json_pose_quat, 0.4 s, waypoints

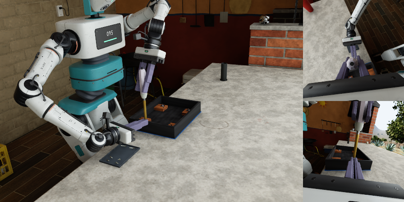R 432 -190 79, 21 97 -9, 98 -21 0, 2. L 431 -192 230, -9 -43 -90, -98 21 0, 28. Base. Camera 1050 -1151 637, -48 80 -38, 87 49 -5
{"right": {"position": [0.432, -0.190, 0.079], "rotation": [0.423, -0.574, -0.463, -0.526], "gripper": 0.002}, "left": {"position": [0.431, -0.192, 0.230], "rotation": [0.172, 0.613, -0.758, 0.142], "gripper": 0.028}, "base": [0.000, 0.000, 0.000]}

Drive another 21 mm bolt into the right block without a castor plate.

{"right": {"position": [0.432, -0.189, 0.081], "rotation": [0.426, -0.571, -0.462, -0.528], "gripper": 0.000}, "left": {"position": [0.431, -0.192, 0.233], "rotation": [0.171, 0.612, -0.759, 0.142], "gripper": 0.000}}
